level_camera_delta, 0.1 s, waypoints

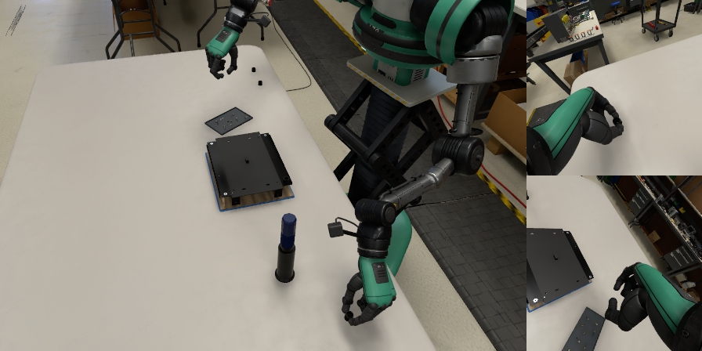R -113 591 1071, 0 100 1, -68 0 -73, 7, tips 17 31 106, 18 63 108, 7 44 74, -10 41 65, -21 39 59. L 187 763 393, -34 93 -13, -36 0 93, 5, tips 16 -32 124, 16 -59 125, 7 -45 65, -10 -42 58, -21 -41 52. Base. Camera 819, 0 68 73, 100 -1 0

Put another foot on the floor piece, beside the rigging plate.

R500500501500500500501t500500500i499499500m500500498r500500500l500500500 L489464571500498500496t501492498i501508498m500500500r500500500l500501501 B500500500
